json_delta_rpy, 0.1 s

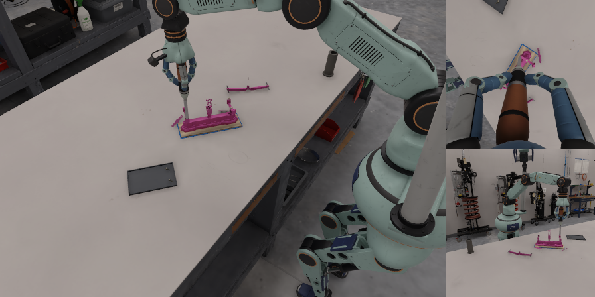R 610 174 224, -2 -2 -100, 80 -60 -1, 22, tips 0 -25 145, 14 7 144, -15 7 144. Base. Camera -13 787 836, 42 -55 -73, -80 -60 -1

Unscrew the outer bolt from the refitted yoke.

{"arm": {"position": {"x": 0.3, "y": 0.6, "z": 0.1}, "rotation": {"roll": -0.1, "pitch": 0.0, "yaw": 9.5}, "grip": 0.06}}
